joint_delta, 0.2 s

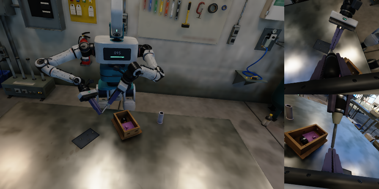R joints 50 67 -74 129 25 -33 -152, 492 -131 155, 68 52 -52, 71 -65 28, 2. L joints 76 7 -51 70 84 -98 -48, 513 -58 266, -10 -49 -86, -96 26 -4, 34. Torso joints 355. Base. Camera 1312 -71 855, -80 20 -56, 19 98 9

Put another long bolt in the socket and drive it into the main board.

R499501502503497499503499 L500498502500497495589490 B500500500
